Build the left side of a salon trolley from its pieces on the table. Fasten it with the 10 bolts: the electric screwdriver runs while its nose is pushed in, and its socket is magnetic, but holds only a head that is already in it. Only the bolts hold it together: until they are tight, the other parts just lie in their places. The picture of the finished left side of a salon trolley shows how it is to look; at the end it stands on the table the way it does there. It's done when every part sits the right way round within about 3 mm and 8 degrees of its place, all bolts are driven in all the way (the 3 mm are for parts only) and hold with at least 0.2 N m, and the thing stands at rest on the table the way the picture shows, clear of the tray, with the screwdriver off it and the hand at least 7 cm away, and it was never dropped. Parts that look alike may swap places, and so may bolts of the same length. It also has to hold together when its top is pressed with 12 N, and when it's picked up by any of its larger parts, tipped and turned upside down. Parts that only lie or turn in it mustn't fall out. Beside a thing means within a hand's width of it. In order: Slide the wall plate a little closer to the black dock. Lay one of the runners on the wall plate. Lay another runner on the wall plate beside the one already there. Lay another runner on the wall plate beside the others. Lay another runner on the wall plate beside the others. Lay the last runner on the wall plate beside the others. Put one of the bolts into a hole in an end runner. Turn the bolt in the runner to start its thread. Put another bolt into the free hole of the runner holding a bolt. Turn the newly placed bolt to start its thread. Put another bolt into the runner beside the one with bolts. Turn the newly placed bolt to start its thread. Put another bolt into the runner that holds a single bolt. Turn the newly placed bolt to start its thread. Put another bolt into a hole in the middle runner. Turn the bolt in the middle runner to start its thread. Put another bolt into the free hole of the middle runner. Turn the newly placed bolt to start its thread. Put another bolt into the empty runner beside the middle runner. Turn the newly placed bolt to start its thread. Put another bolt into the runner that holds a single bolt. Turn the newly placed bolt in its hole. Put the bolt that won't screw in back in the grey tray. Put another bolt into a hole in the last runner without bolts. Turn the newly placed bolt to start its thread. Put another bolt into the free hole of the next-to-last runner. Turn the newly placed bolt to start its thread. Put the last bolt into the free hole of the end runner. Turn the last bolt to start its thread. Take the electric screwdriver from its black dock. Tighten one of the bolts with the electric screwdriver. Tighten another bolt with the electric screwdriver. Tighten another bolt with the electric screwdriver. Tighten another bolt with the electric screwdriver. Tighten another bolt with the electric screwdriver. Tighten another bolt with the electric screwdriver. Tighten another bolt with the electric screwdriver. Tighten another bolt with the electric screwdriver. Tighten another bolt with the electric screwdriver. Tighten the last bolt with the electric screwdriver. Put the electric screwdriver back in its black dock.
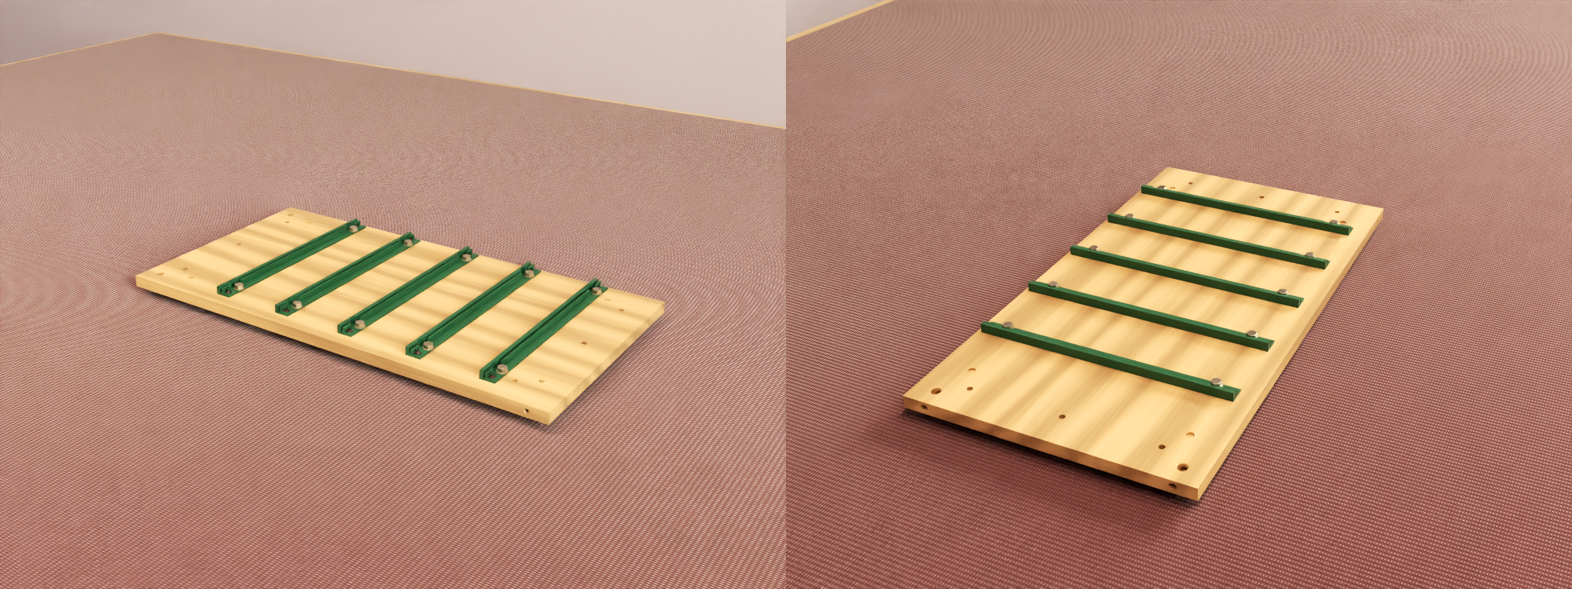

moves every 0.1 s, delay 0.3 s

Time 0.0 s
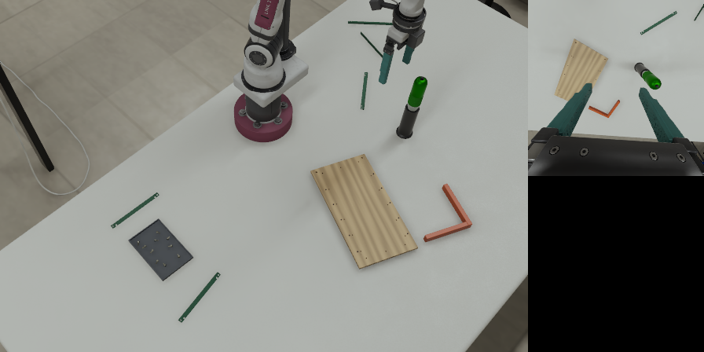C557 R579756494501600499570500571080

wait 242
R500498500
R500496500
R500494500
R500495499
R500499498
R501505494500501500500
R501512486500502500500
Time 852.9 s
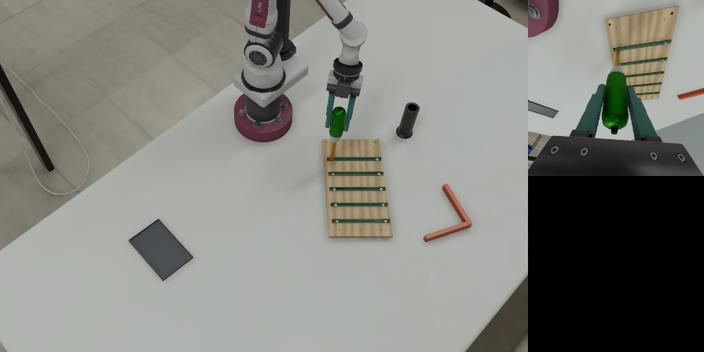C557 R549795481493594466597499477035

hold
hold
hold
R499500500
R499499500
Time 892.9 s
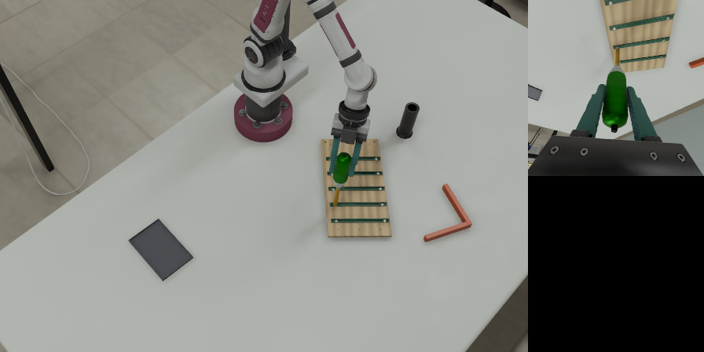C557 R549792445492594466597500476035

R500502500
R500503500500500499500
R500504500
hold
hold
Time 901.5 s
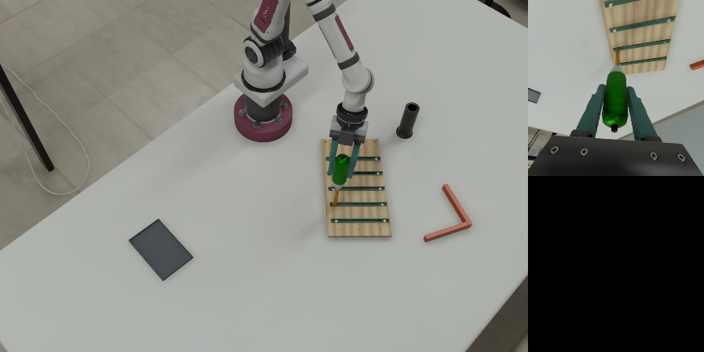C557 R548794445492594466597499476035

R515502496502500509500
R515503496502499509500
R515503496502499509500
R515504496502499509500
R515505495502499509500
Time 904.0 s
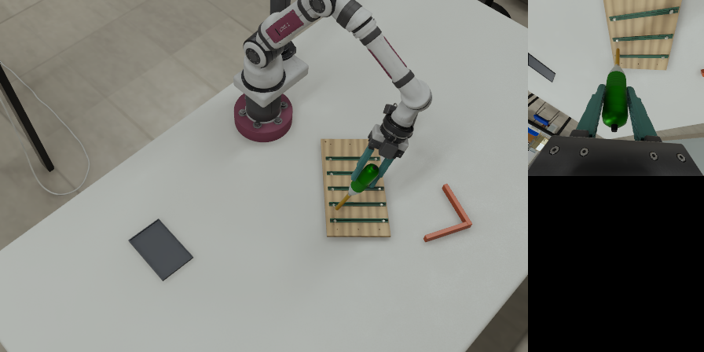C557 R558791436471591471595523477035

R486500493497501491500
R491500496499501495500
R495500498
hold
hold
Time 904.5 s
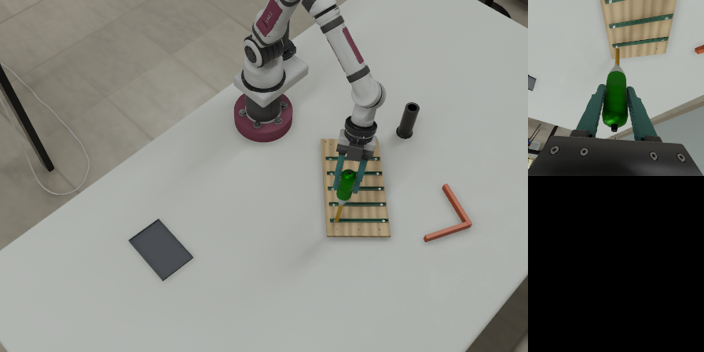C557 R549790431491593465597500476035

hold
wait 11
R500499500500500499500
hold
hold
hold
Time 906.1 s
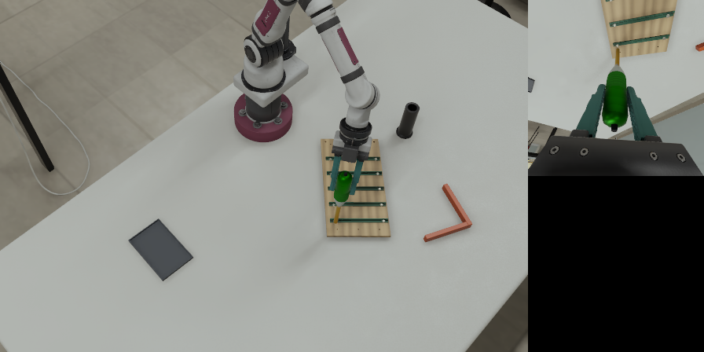C557 R548791431492594466597500476035

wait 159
R499498501
R498498501
R498498501
hold
hold
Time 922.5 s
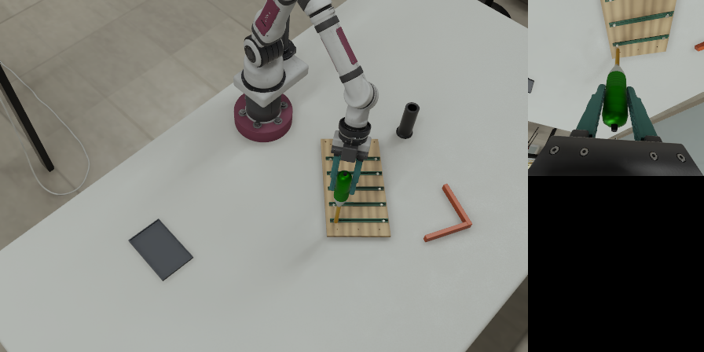C557 R548790431493594466597499476035

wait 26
R500499501
R500501503
R501503505
R502503505500499500500
R501503504
R500503502
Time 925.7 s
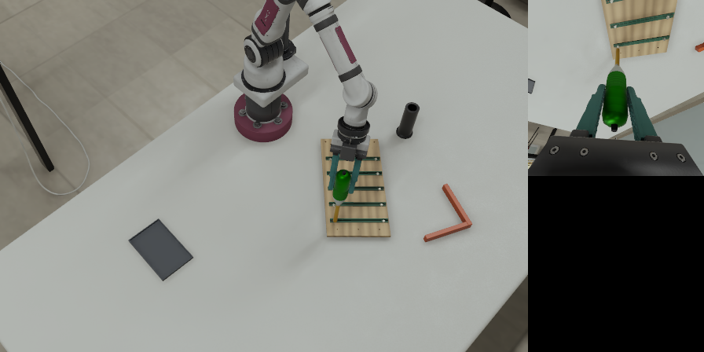C557 R548791433493594465597499476035

R500502501
R501502500
R501502500
R500503500
R500504500
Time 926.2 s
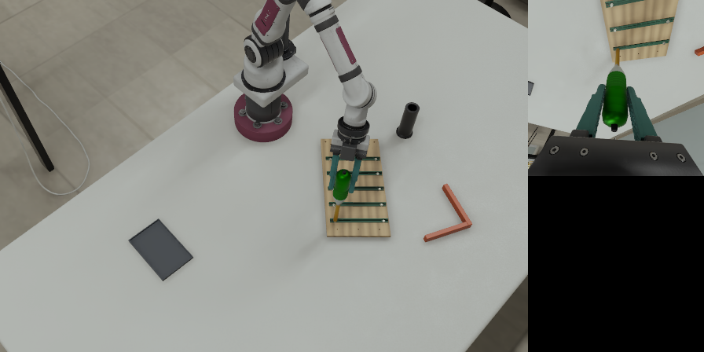C557 R548792434493594465597499477035

hold
R500503500
hold
hold
hold
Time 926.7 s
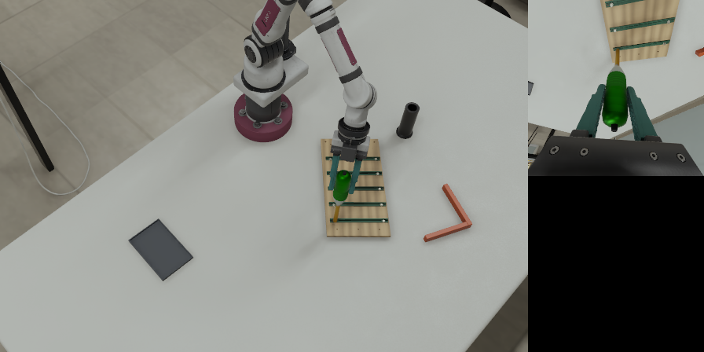C557 R548793433492594465597499477035

hold
hold
hold
hold
hold
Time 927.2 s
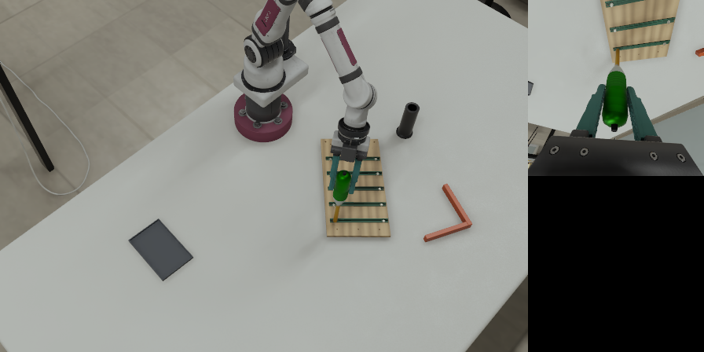C557 R548793433493594465597499477035

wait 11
R500502501
R499503501
hold
hold
R500502500
hold
R500503500
hold
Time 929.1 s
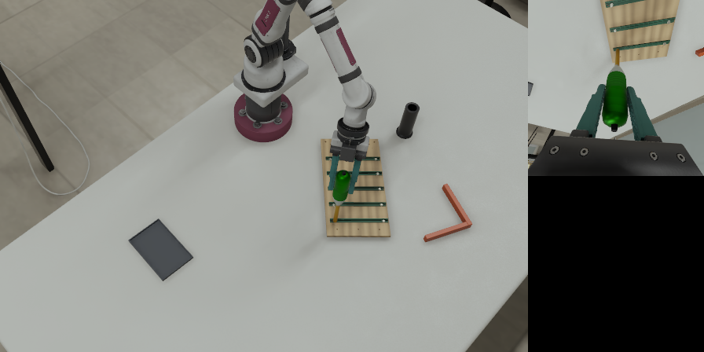C557 R548794434493593465597499477035

hold
hold
hold
hold
R500503500
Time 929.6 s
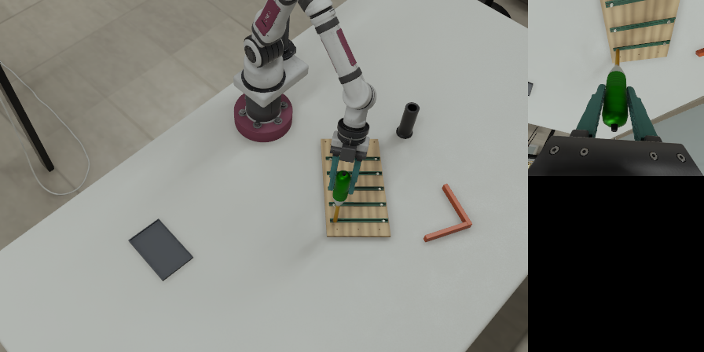C557 R548794434493594465597499477035

hold
hold
hold
hold
R500503501
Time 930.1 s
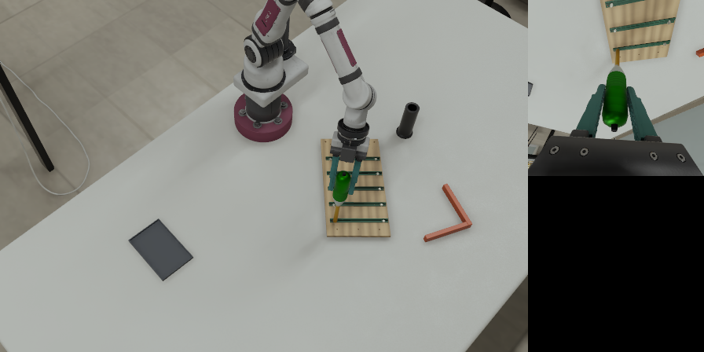C557 R548794433493594465597499477035

hold
hold
hold
hold
R500503500
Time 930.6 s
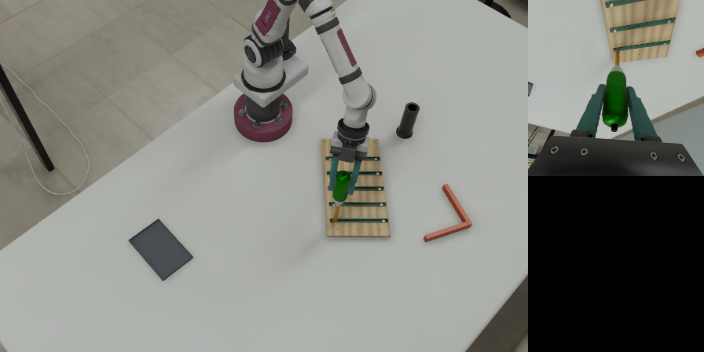C557 R548794434493593465597499477035

hold
hold
hold
R499503500
hold
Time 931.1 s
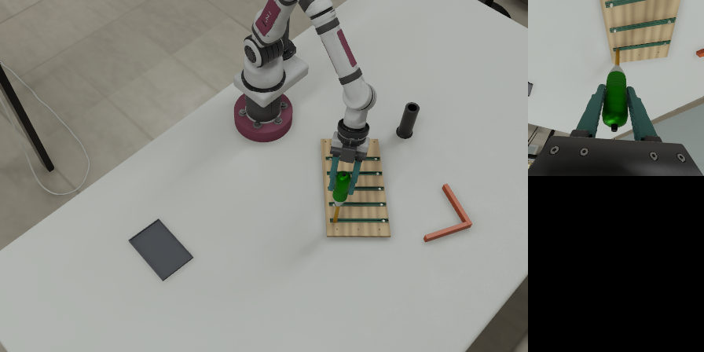C557 R548794434493594465597499477035

hold
hold
hold
hold
hold
hold
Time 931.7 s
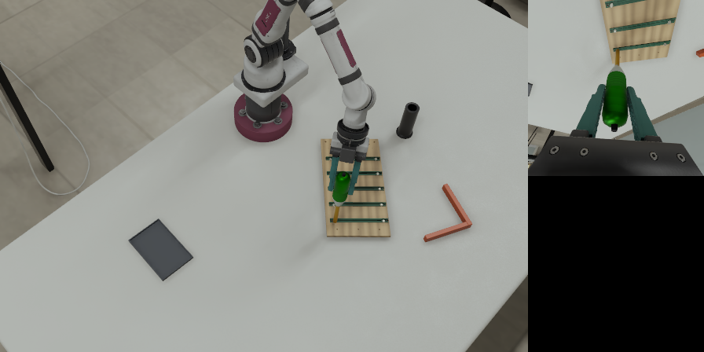C557 R548794433493594465597499477035

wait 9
R500502501
R500501501
R500500500
R500500500
R501500500
R503500500500500502500
R507500499501500504500
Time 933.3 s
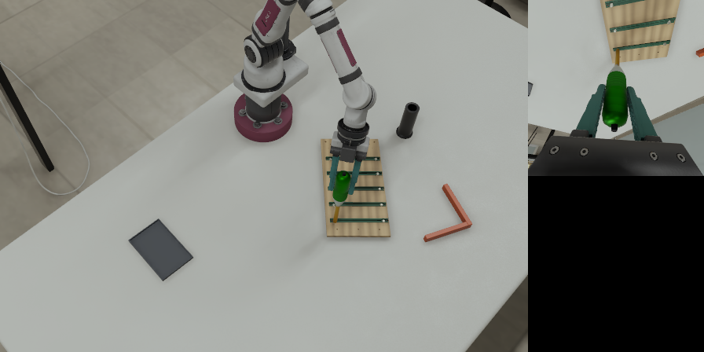C557 R548794433493594465597499477035

R511501497502500506500
R514501496502500508500
R516501497502500509500
R516502497502500509500
R515503496502500508500
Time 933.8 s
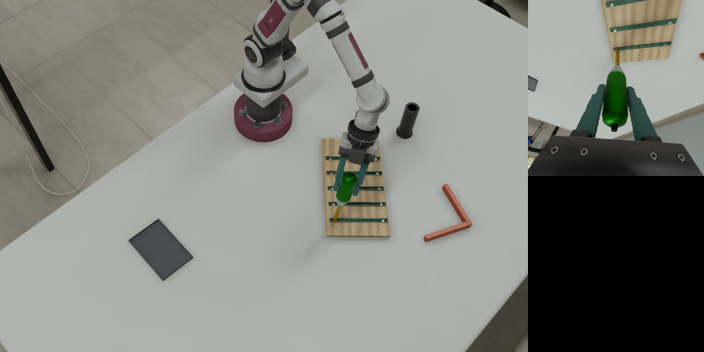C557 R552794433482593468597511477035

R515503496502499508500
R515504496502499508500
R515506496502499509500
R513505496502500508500
R510504497501500506500
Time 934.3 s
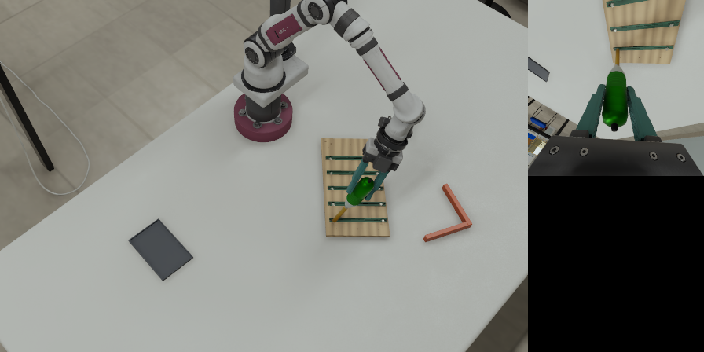C557 R559795431464589473592531478035

R506503498500499503500
R503501498499499501500
hold
R501498498
R502496498
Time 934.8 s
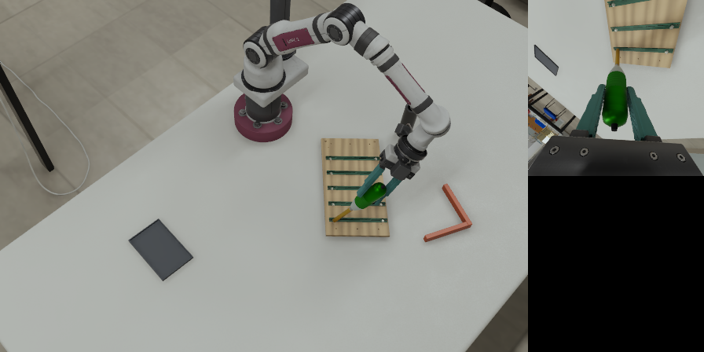C557 R564797430453585476588542479035

R502494498
R502494500
R503492500500500499500
R505489500499500496500
R510488500498500492500
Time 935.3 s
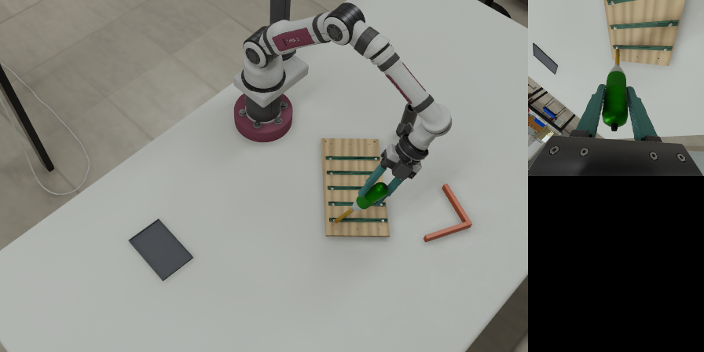C557 R564795429454585475589541479035

R516489501497500488500
R520490502496500484500
R522493504496500481500
R521496505496500482500
R518499505497500485500
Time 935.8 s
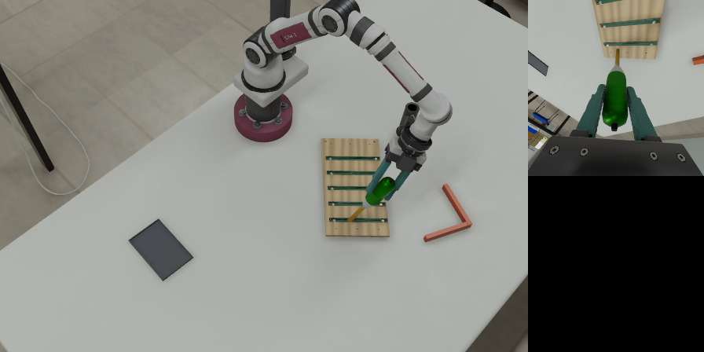C557 R571790429470591471594524478035

R513500504498500489500
R507501502499500494500
R503501501499500497500
R501500501
hold
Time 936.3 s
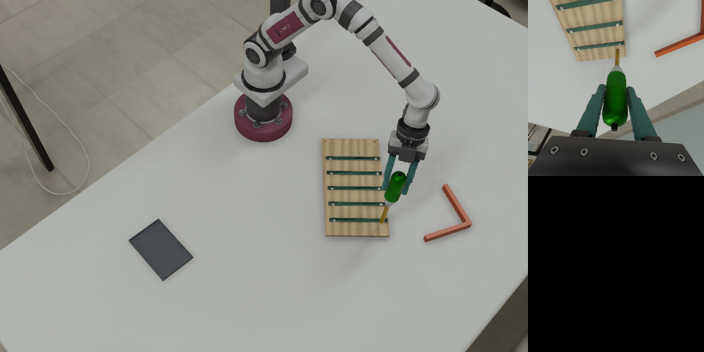C557 R579790431492594466597500477035

hold
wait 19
R500500503
R499501506
R499502507
R500502505
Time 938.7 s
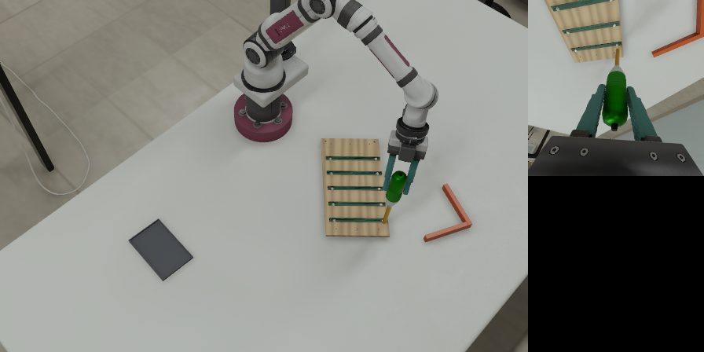C557 R579790432492594465597499477035

R500502503
R500503501
R500503500
R500502500
R500502500
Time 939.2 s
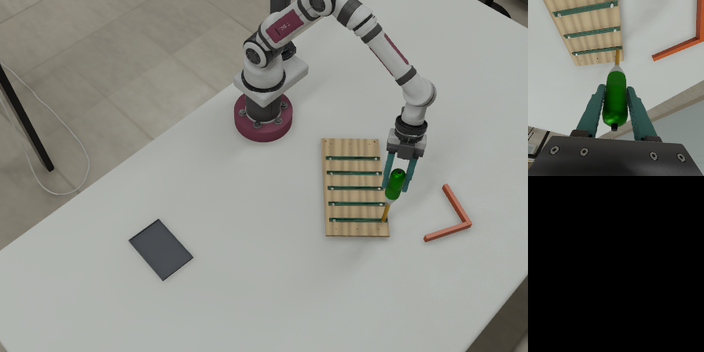C557 R579792434492594465597499477035

R500503500
R500504500
hold
R500503500
hold
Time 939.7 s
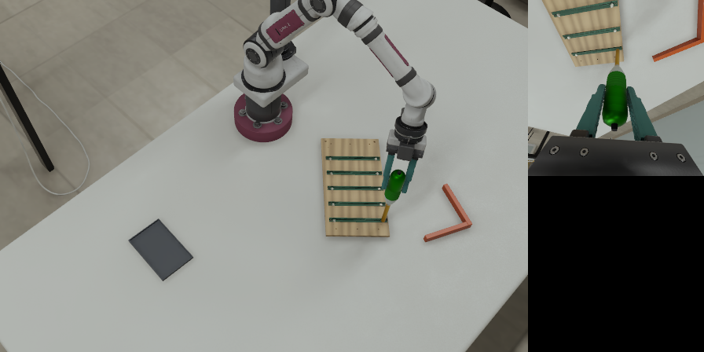C557 R579793434492593465597500477035

hold
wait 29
R499502500
R499503500
hold
hold
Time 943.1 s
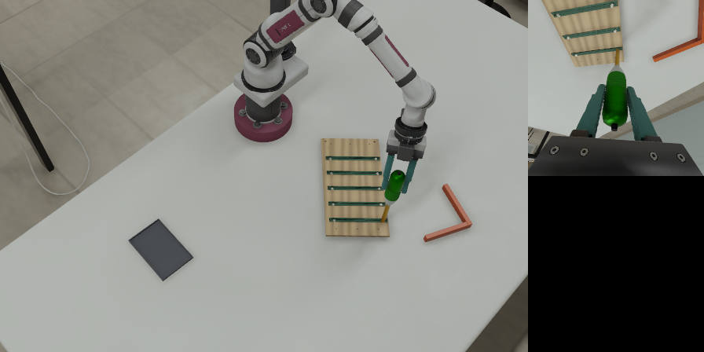C557 R579793434492593465597500477035

hold
hold
hold
R499503500
hold
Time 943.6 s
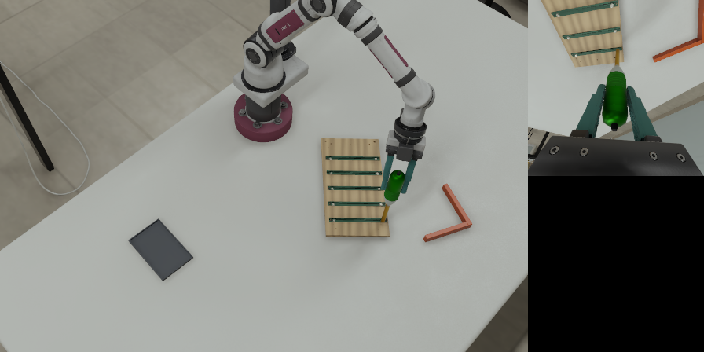C557 R579793434493593465597499477035

hold
R500502500
hold
R500503500
hold
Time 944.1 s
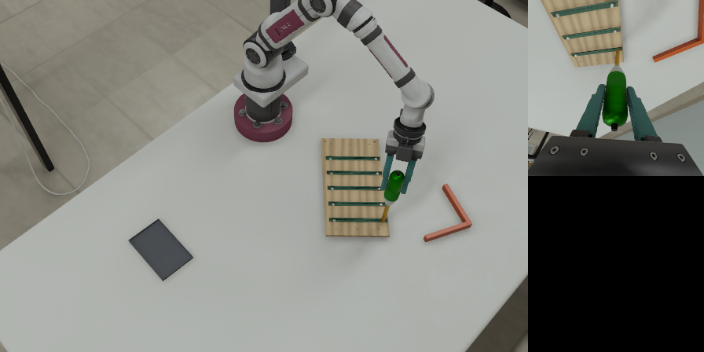C557 R579794434493593465597499477035

hold
hold
hold
hold
R499503500
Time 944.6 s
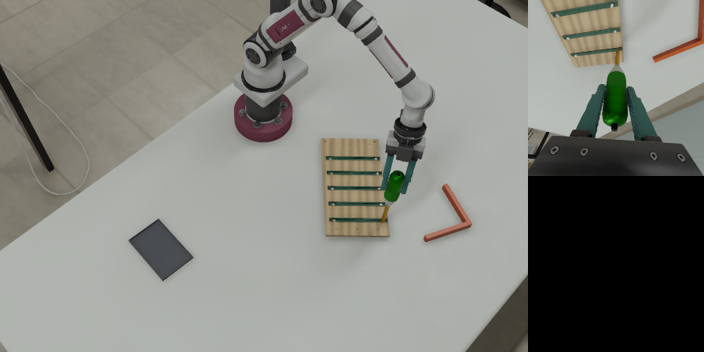C557 R579794434493593465597499477035

hold
hold
hold
R500503500
hold
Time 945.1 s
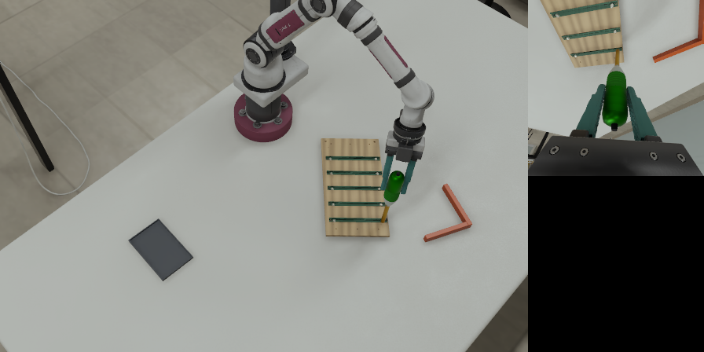C557 R579794434493593465597499477035

hold
hold
hold
hold
hold
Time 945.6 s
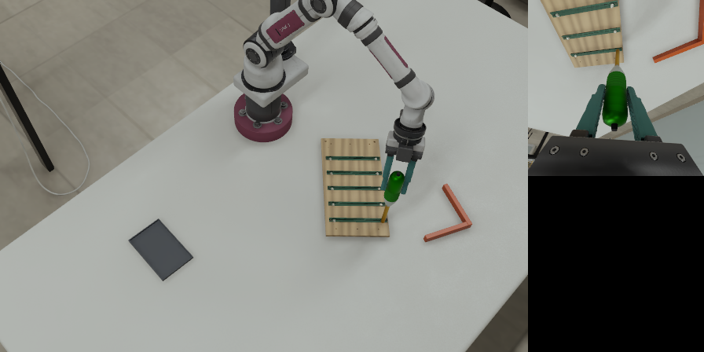C557 R579794434493593465597499477035

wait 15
R499501500
R499500500
R500499500
R502499501
R504500501500500502500
R508500503499500505500
R512500504498500507500
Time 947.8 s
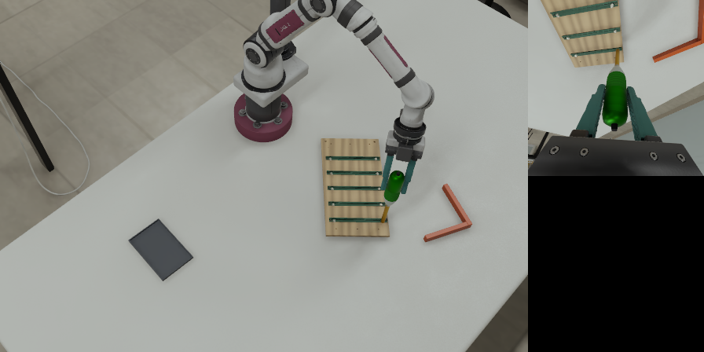C557 R579794434493593465597499477035

R514501505497500509500
R515502504497500509500
R515503504497500509500
R516503504497500509500
R516504504497499509500
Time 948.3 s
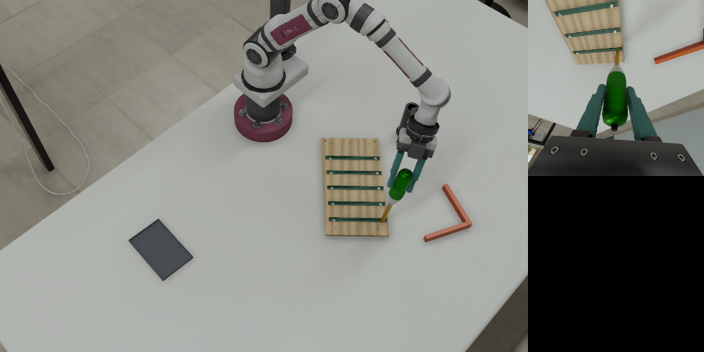C557 R584794436479590462596512476035

R515505504497499508500
R514505504497499508500
R513505503497499508500
R510504501498499505500
R506502500499499502500
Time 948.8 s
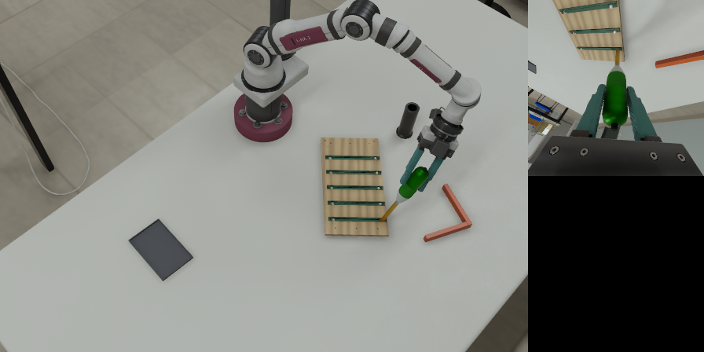C557 R591795438462582457592530475035

R503501499499500500500
R502499499
R502497499
R503495500
R503494500
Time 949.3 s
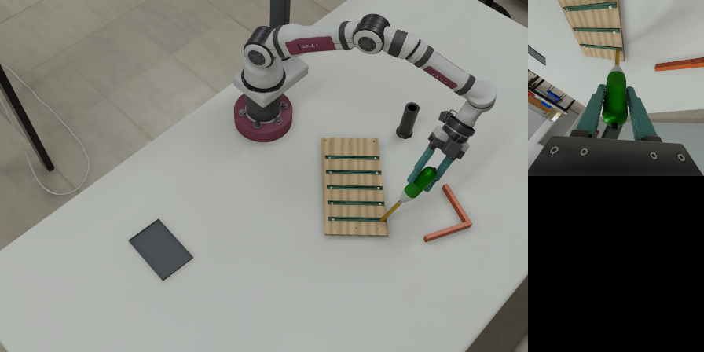C557 R595797439454577456589538474035

R501494500
R498492501500500499500
R495490502501500497500
R491489503502500494500
R486490504503501491500
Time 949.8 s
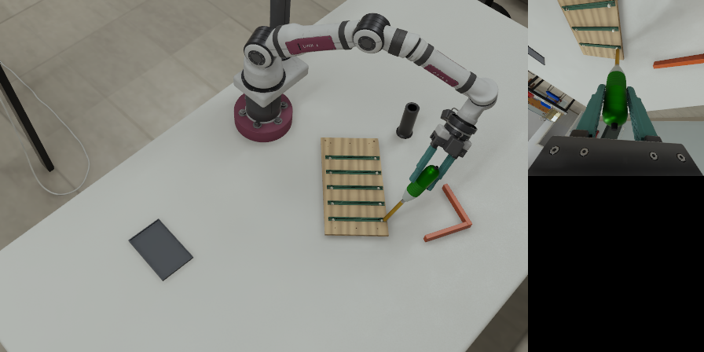C557 R596795439456578455590536474035

R482492506504501487500
R480493507504501486500
R478494507505501485500
R479497507505500486500
R482498507505500488500
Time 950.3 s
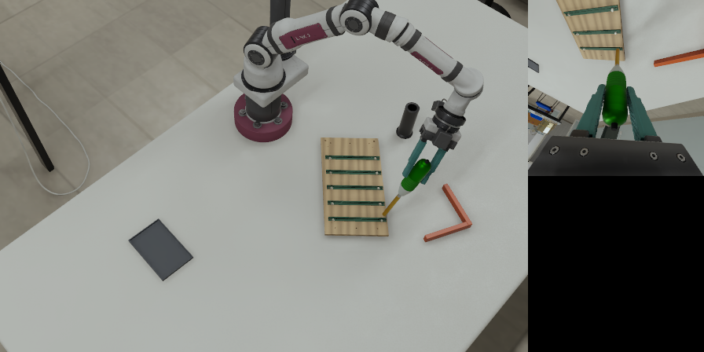C557 R589790441470586459595521475035

R485499505504500491500
R490500503502500494500
R495500502501500497500
R498500501
hold
